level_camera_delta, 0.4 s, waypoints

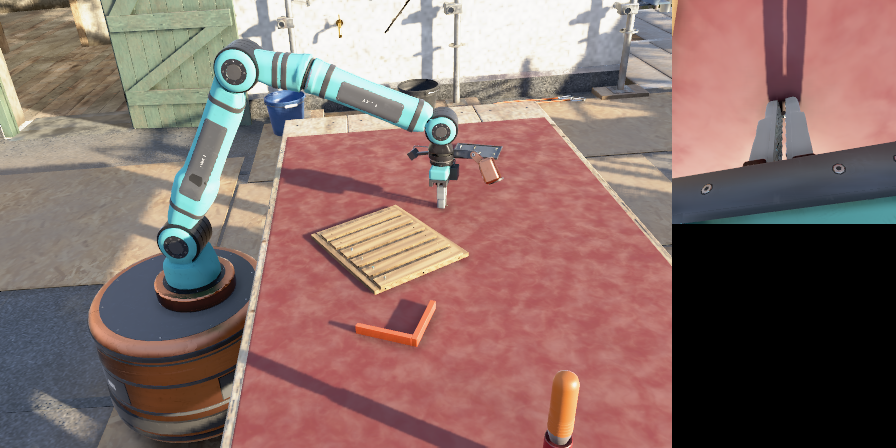R 227 818 1520, 0 100 -1, 33 1 94, 6. Base. Camera 832, -4 49 87, 100 8 0

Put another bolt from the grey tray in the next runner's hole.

R522466537500481500494 B500500500
